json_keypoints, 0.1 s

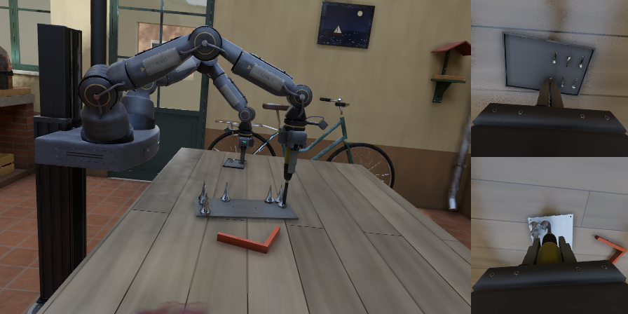R 650 -183 145, 0 0 -100, 17 -99 0, 35. L 511 358 15, 0 0 -100, 3 100 0, 2. Base. Camera 482 -1251 415, 0 97 -23, 100 2 9
{"right": {"points": [650.7, -182.8, 265.0, 645.9, -156.3, 144.9, 655.1, -210.0, 145.1]}, "left": {"points": [511.3, 358.3, 135.0, 511.4, 369.3, 15.0, 510.7, 347.5, 15.0]}, "base": [0.0, 0.0, 0.000]}

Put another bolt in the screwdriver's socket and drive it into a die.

{"right": {"points": [650.3, -182.9, 259.5, 648.1, -173.9, 139.5, 651.5, -193.9, 139.6]}, "left": {"points": [511.2, 358.6, 132.1, 510.9, 369.3, 12.2, 510.3, 348.9, 12.1]}}
